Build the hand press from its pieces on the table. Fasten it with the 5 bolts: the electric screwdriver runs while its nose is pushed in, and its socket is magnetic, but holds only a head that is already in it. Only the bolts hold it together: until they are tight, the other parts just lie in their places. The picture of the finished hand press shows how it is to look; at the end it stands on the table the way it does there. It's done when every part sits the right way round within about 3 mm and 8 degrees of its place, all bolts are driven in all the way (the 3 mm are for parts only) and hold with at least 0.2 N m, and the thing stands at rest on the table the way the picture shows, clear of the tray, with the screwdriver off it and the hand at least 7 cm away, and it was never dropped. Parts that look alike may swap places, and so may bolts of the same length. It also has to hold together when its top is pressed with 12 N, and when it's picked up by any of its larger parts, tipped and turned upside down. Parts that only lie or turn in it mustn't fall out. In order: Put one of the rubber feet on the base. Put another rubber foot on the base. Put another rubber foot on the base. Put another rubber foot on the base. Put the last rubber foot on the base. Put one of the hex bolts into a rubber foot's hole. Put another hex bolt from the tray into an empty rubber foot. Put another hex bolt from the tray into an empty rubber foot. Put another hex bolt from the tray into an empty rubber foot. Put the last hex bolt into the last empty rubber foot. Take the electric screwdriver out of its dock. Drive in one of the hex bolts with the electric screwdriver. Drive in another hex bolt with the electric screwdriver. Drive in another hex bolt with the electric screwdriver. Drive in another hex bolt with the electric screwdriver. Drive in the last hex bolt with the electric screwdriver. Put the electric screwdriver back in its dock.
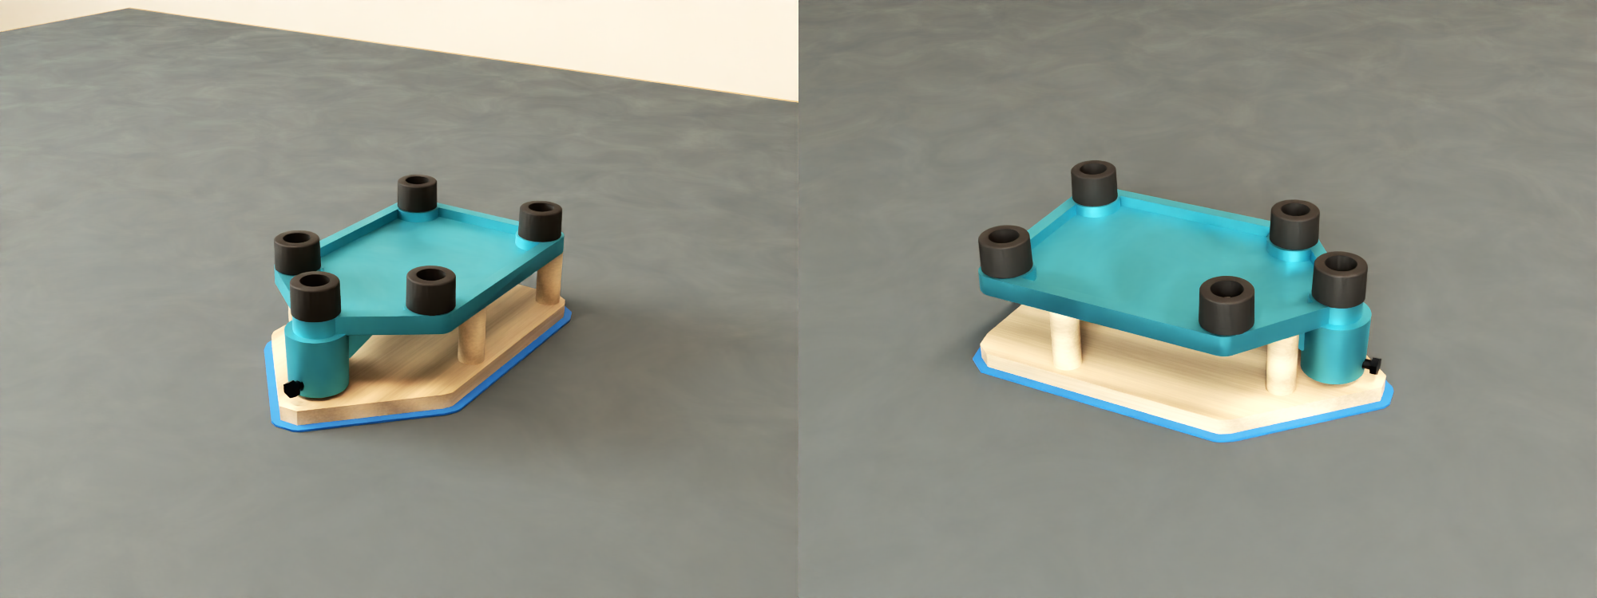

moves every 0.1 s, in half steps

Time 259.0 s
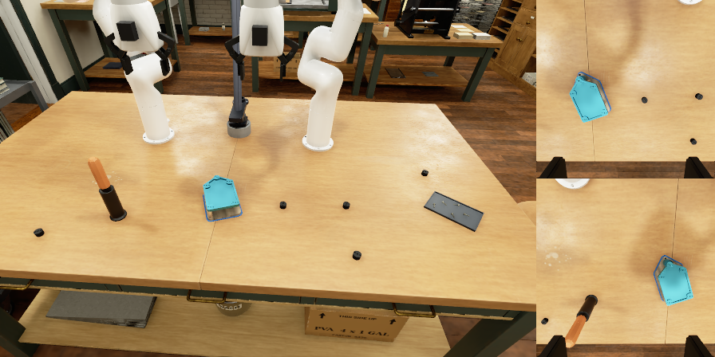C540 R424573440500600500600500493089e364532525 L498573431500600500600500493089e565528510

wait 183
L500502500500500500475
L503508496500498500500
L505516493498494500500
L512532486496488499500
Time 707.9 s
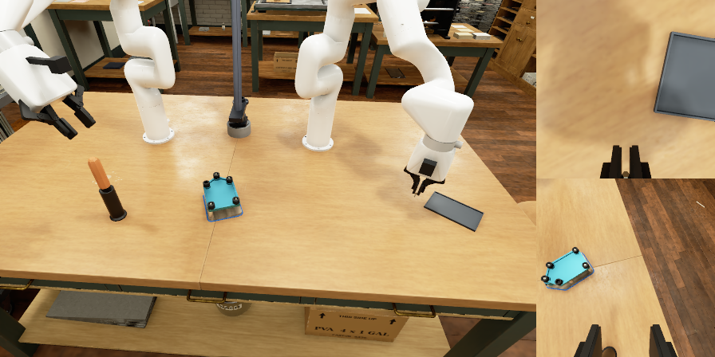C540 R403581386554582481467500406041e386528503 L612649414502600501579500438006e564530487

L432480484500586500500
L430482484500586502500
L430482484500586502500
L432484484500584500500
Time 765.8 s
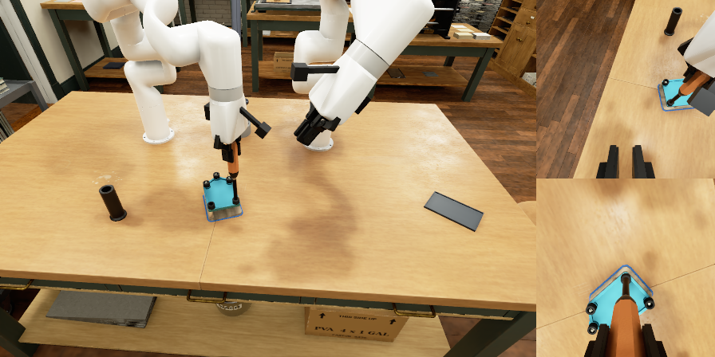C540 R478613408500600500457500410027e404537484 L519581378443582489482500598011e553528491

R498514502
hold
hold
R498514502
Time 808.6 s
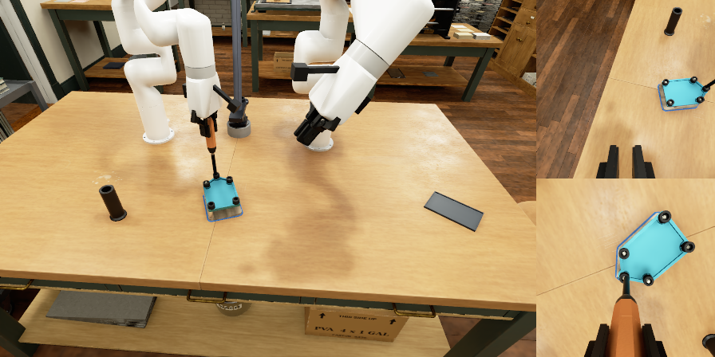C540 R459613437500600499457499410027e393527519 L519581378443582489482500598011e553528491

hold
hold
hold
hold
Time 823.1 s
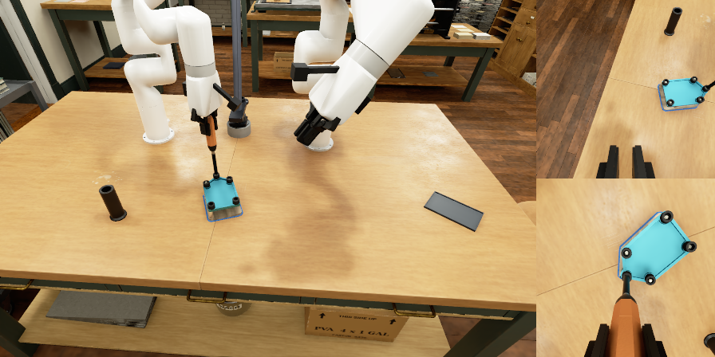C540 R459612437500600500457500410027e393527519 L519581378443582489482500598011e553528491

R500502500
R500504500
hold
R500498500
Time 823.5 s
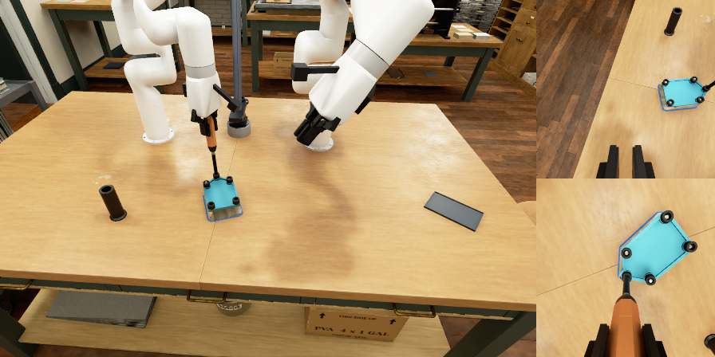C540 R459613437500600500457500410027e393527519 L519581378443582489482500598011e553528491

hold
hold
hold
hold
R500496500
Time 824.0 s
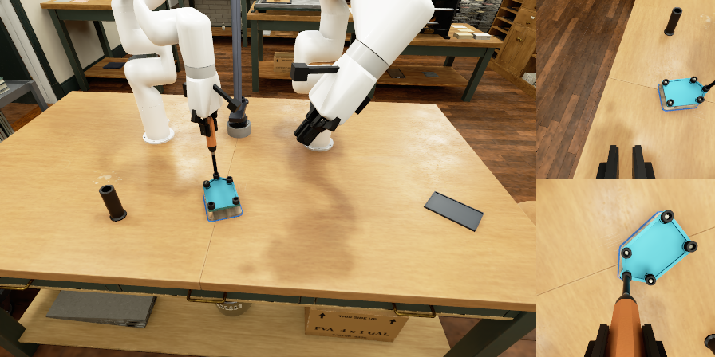C540 R459613437500600500457500410027e393527519 L519581378443582489482500598011e553528491

hold
hold
hold
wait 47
R500502500
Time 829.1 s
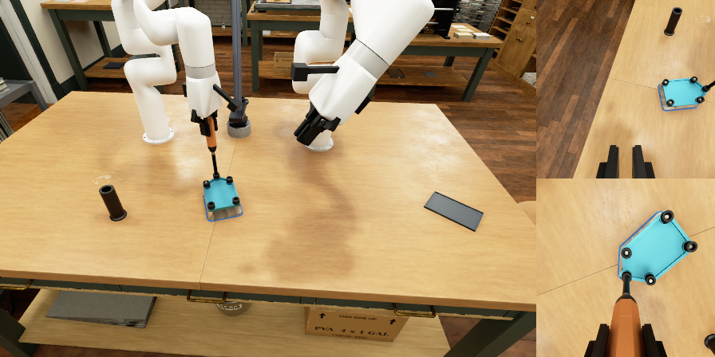C540 R459612437500600500457500410027e393527519 L519581378443582489482500598011e553528491

R498508502
R498512502
R498516502
hold
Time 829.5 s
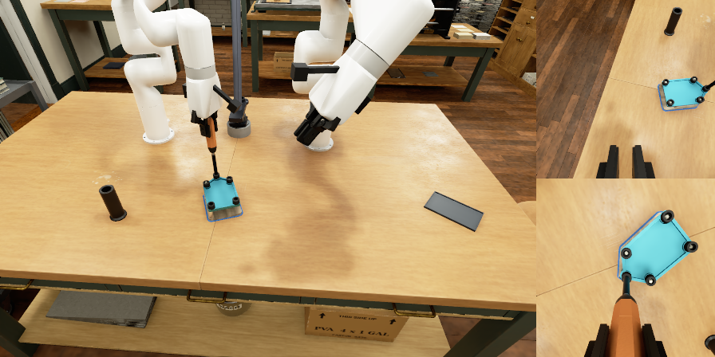C540 R459613437500600500457500410027e393527518 L519581378443582489482500598011e553528491

hold
R498512502
hold
R498514502
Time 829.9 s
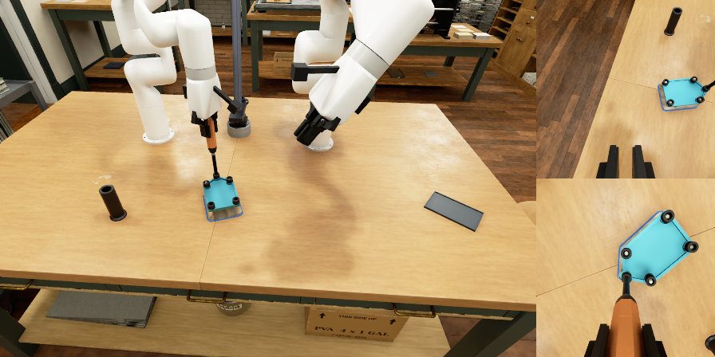C540 R459613437500600500457500410027e394527518 L519581378443582489482500598011e553528491

hold
hold
hold
hold
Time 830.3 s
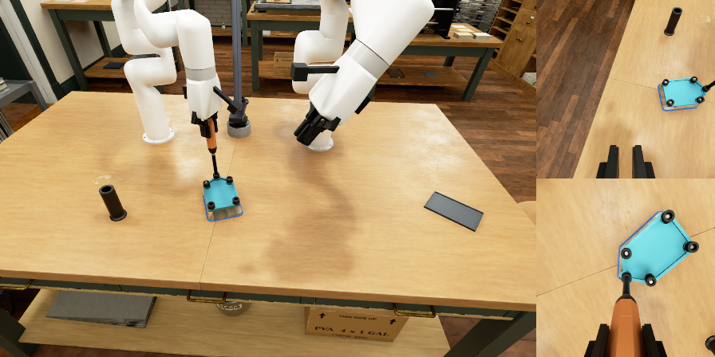C540 R459614437500600500457500410027e394527518 L519581378443582489482500598011e553528491

R497514504
hold
hold
hold
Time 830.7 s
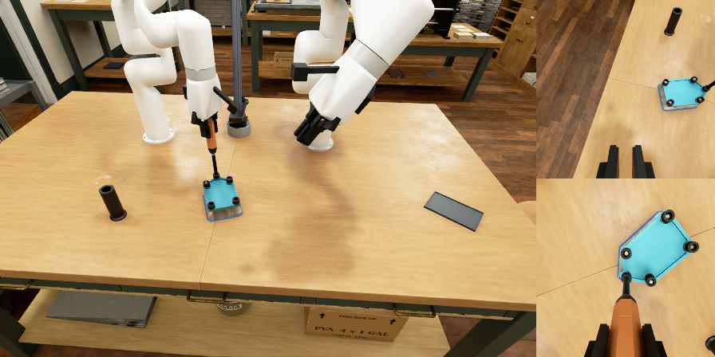C540 R459614437500600500457500410027e394527518 L519581378443582489482500598011e553528491

R498512502
hold
hold
hold
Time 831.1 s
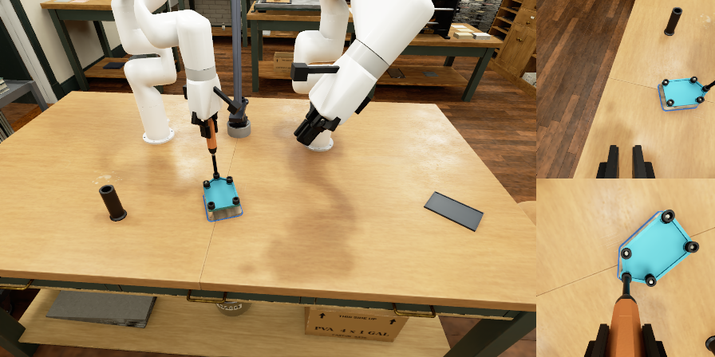C540 R459614437500600500457500410027e394527518 L519581378443582489482500598011e553528491

hold
R498514502
hold
hold
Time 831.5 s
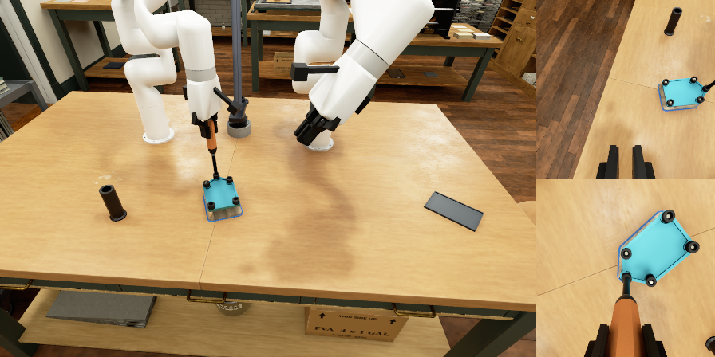C540 R459614437500600500457500410027e394527518 L519581378443582489482500598011e553528491

hold
hold
hold
R497514504
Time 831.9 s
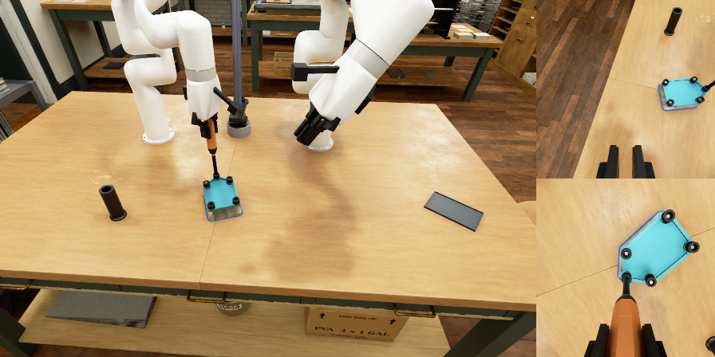C540 R459614437500600500457500410027e394527518 L519581378443582489482500598011e553528491

hold
hold
hold
hold
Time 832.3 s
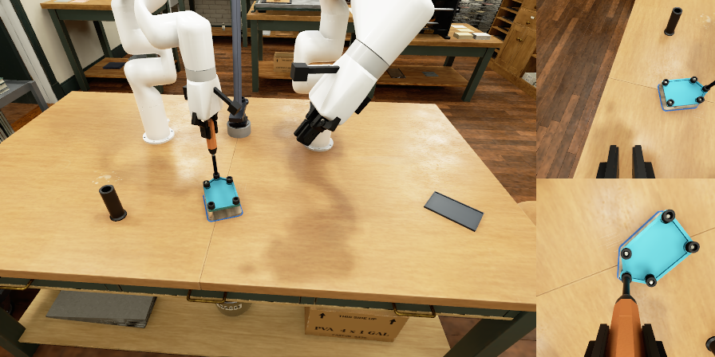C540 R459614437500600500457500410027e394527518 L519581378443582489482500598011e553528491

hold
hold
R498514502
hold
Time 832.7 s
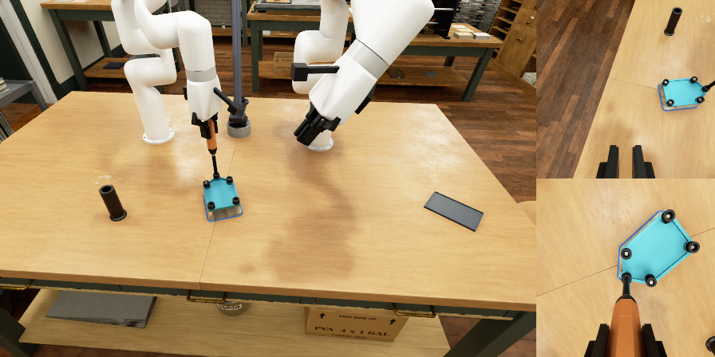C540 R459614437500600500457500410027e394527518 L519581378443582489482500598011e553528491

hold
hold
hold
hold
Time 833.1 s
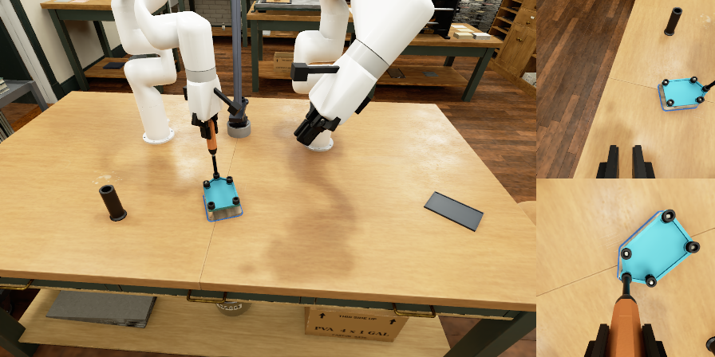C540 R459615437500600500457500410027e394527518 L519581378443582489482500598011e553528491

hold
R497514504
hold
hold
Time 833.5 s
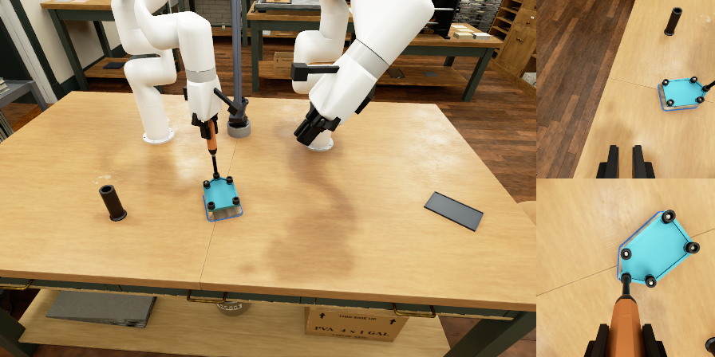C540 R459615437500600500457500410027e394527518 L519581378443582489482500598011e553528491

hold
hold
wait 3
R497512504
R497508504
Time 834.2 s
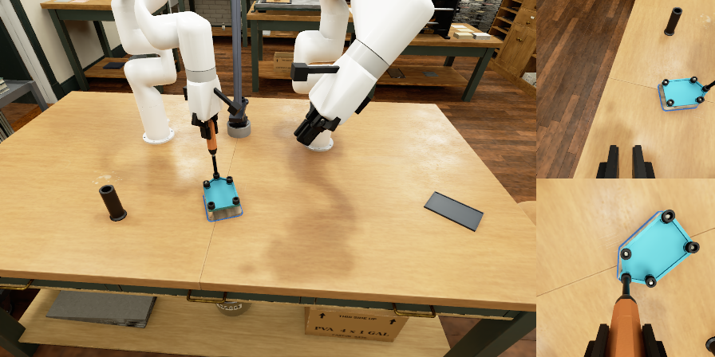C540 R459615437500600500457500410027e394527518 L519581378443582489482500598011e553528491

R497502504
R498494502
R494484499
R487474492
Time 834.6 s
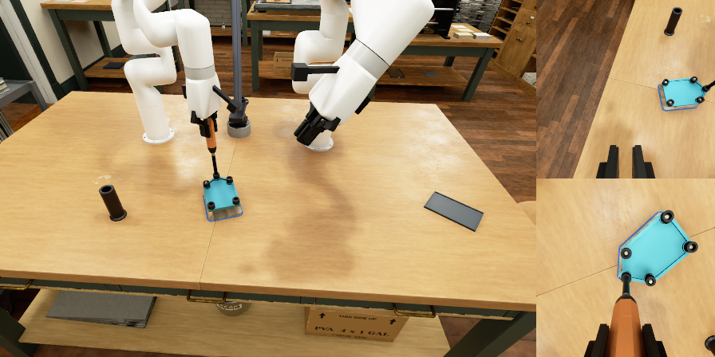C540 R459613437501600500457500410027e393527519 L519581378443582489482500598011e553528491

R477466480
R468472471
R466482469
R468492469
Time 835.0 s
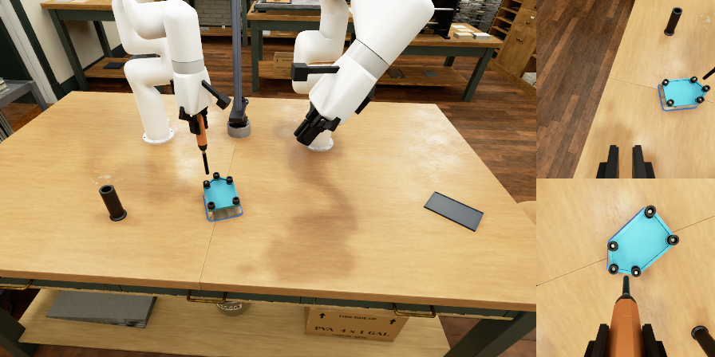C540 R452608431500600500457500410027e393527519 L519581378443582489482500598011e553528491

R474500474
R484504484
R493502493
hold
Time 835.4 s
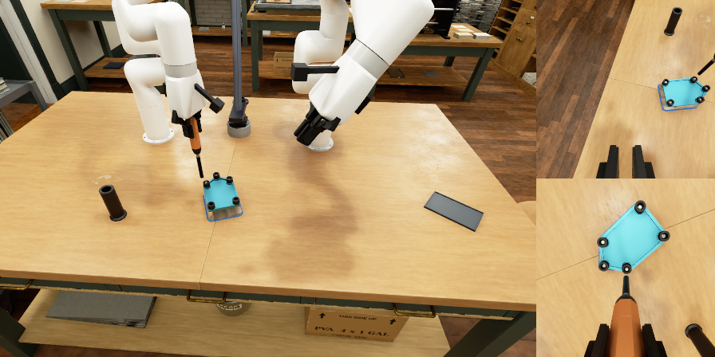C540 R449608429500600500457500410027e393527517 L519581378443582489482500598011e553528491

hold
hold
R500500500
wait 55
R502498500
R504500499
R509502495
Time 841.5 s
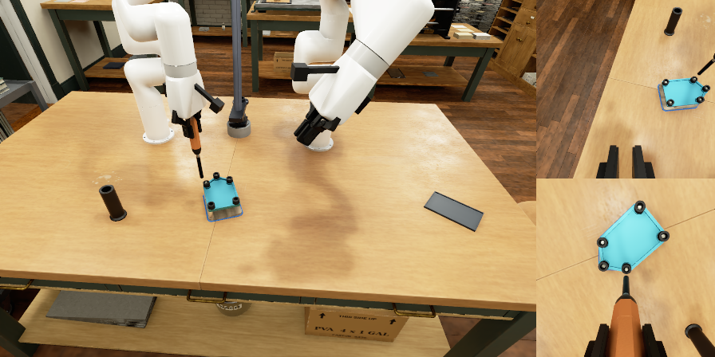C540 R449608428500600500457500410027e393527517 L519581378443582489482500598011e553528491

R509504495
R511504496
R511504496
R508506497
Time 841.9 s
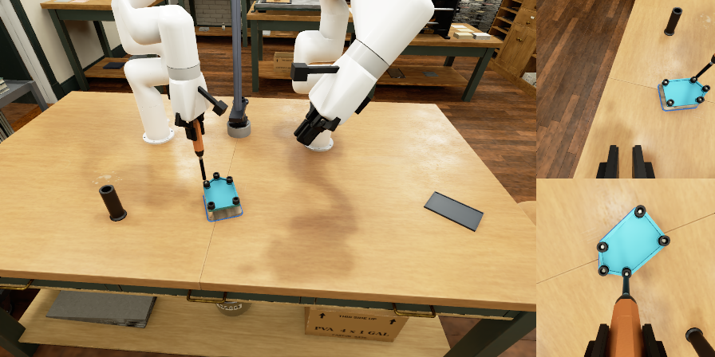C540 R452610427500600500457500410027e394527515 L519581378443582489482500598011e553528491

R505506497
R502506498
R500506500
R500502500
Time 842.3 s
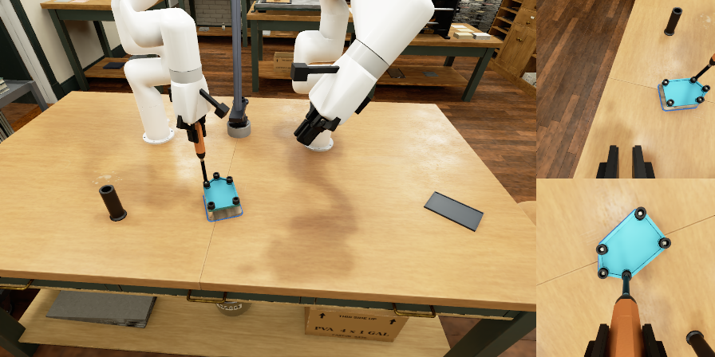C540 R452611427500600500457500410027e394527514 L519581378443582489482500598011e553528491

R500502500
R500502500
hold
R500502500
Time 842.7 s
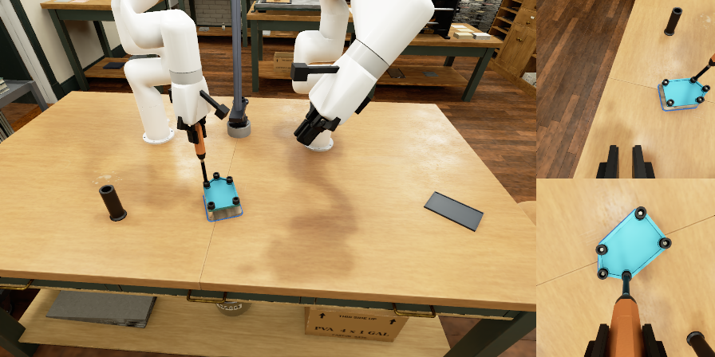C540 R452612427500600500457500410027e394527514 L519581378443582489482500598011e553528491

R500504500
hold
R500498500
hold
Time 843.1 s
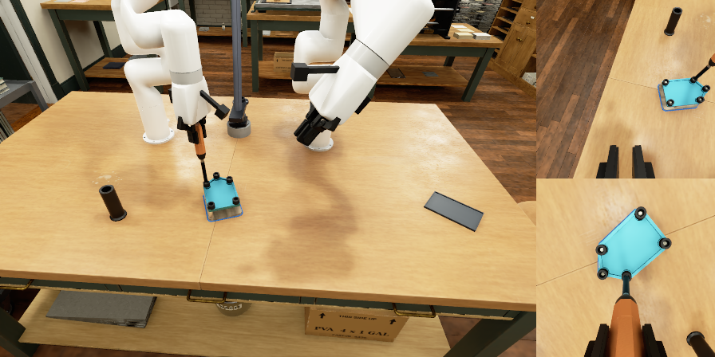C540 R452612427500600500457500410027e394527514 L519581378443582489482500598011e553528491

hold
hold
hold
hold
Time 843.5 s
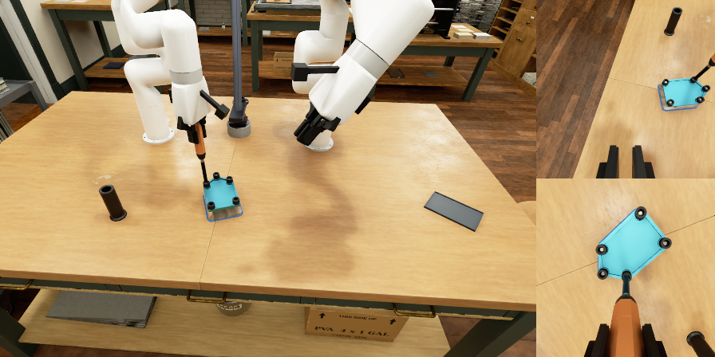C540 R452612427500600500457500410027e394527514 L519581378443582489482500598011e553528491

hold
hold
hold
hold
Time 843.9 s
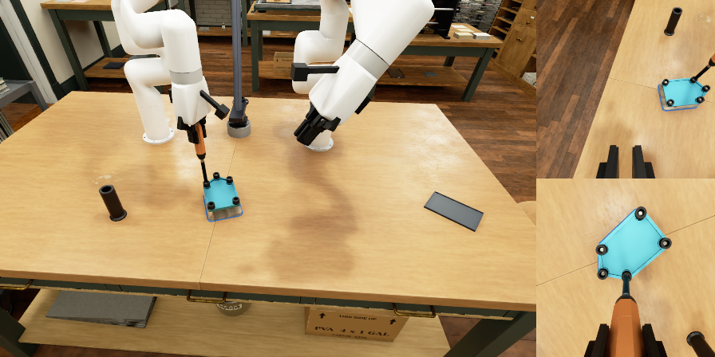C540 R452612427500600500457500410027e394527514 L519581378443582489482500598011e553528491

hold
hold
R500498498
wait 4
R500500500
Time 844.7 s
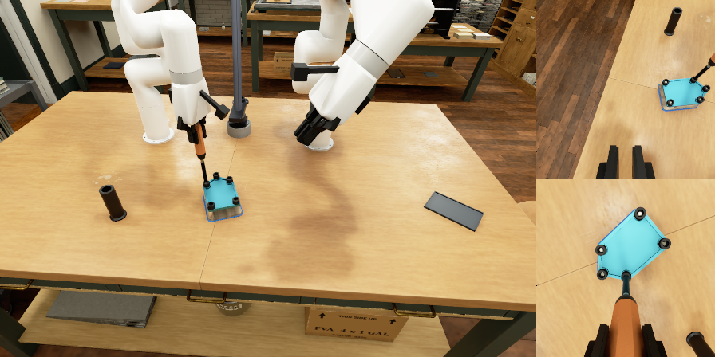C540 R452612427500600500457500410027e394527513 L519581378443582489482500598011e553528491

hold
hold
hold
hold
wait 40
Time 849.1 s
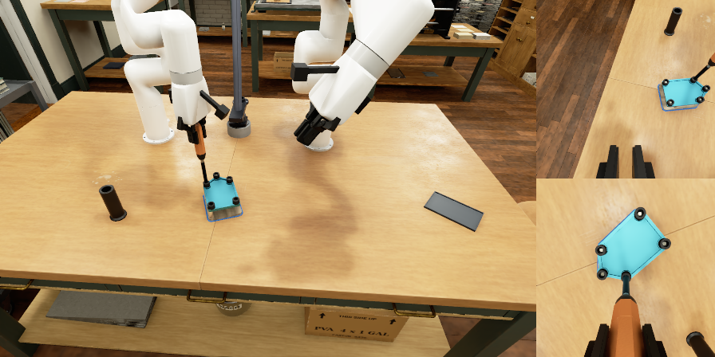C540 R452612427500600500457500410027e394527513 L519581378443582489482500598011e553528491

hold
hold
hold
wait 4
R498502500
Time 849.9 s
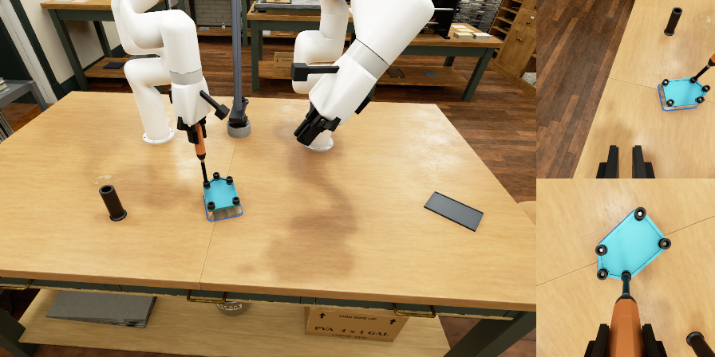C540 R452612427500600500457500410027e394527513 L519581378443582489482500598011e553528491

R498504500
R498508500
R498510502
R500512502
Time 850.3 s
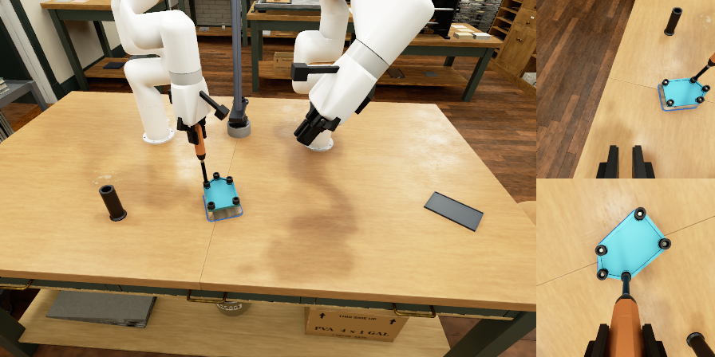C540 R452612427500600500457501410027e394527513 L519581378443582489482500598011e553528491

hold
R500510502
R498510502
R498512502
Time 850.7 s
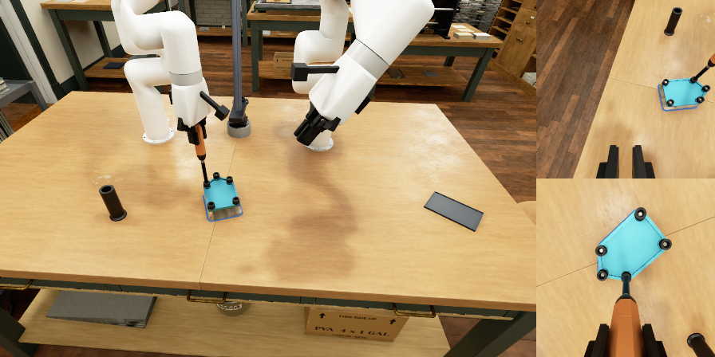C540 R452613427501600500457500410027e394527513 L519581378443582489482500598011e553528491

hold
R500510500
R498512502
hold
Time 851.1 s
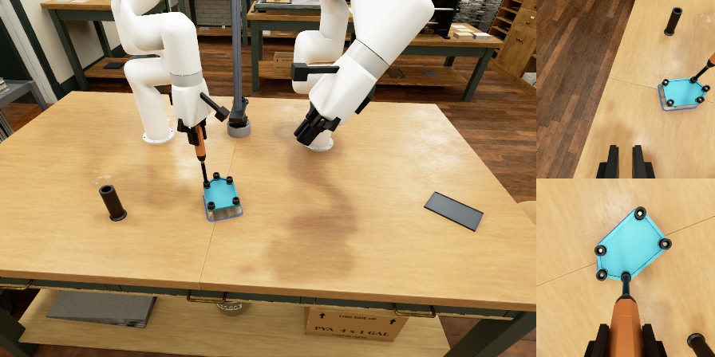C540 R452613427500600500457500410027e394527513 L519581378443582489482500598011e553528491

R498510502
hold
hold
hold
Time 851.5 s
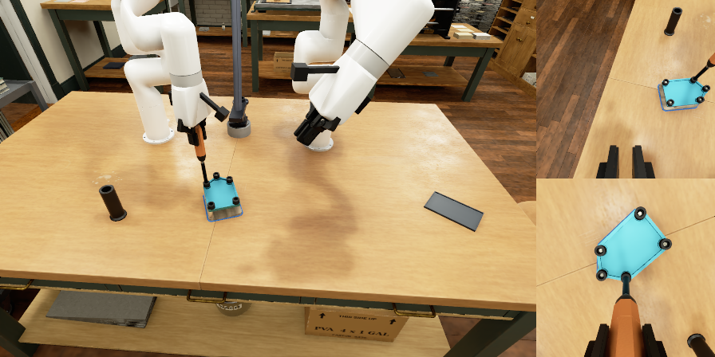C540 R452613427500600500457500410027e394527513 L519581378443582489482500598011e553528491

hold
hold
R500510502
hold
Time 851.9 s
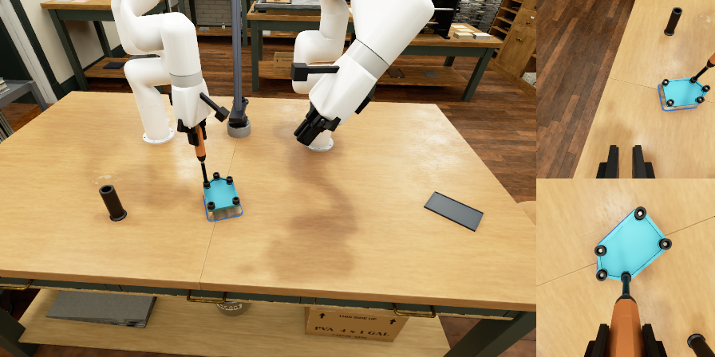C540 R452613427500600500457500410027e394527513 L519581378443582489482500598011e553528491

R498512502
R498512502
hold
hold
